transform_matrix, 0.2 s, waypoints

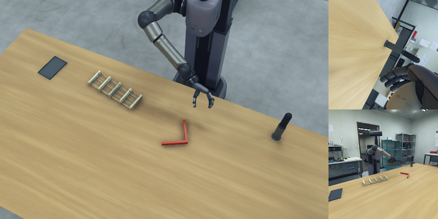R 513 197 132, 81 32 -50, -40 91 -7, 60, tips 13 3 104, 17 76 105, 3 76 105, -11 76 102. Base. Camera 1412 423 1552, -48 -23 -85, -42 91 -1
matrix: -0.432 -0.404 0.806 0.513 -0.256 0.912 0.320 0.197 -0.865 -0.068 -0.498 0.132; gripper: 0.060; thumb: 0.013 0.003 0.104; index: 0.017 0.076 0.105; middle: 0.003 0.076 0.105; ring: -0.011 0.076 0.102
base: 0.000 0.000 0.000

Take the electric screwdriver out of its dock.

matrix: -0.381 -0.495 0.781 0.517 -0.285 0.866 0.410 0.206 -0.880 -0.066 -0.471 0.129; index: 0.018 0.075 0.105
